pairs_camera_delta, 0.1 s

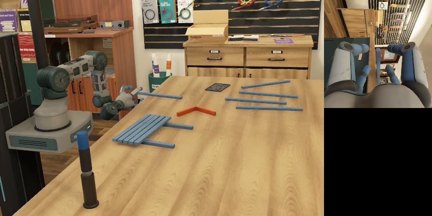R -149 -80 2230, 49 -39 78, 54 -56 -62, 74, tips 0 -46 158, 46 0 158, 0 46 158, -46 0 158. Base. Camera 1400, -5 -94 -32

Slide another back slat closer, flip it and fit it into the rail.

position x=-1 y=-3 z=-3 rotation rx=-9.0 ry=-1.0 rz=+5.2 grip=+1 thumb thumb_x=+0 thumb_y=+0 thumb_z=+0 index index_x=+0 index_y=+0 index_z=+0 middle middle_x=+0 middle_y=+0 middle_z=+0 ring ring_x=+0 ring_y=+0 ring_z=+0 | base forward=+0 left=+0 turn_left=+0.0
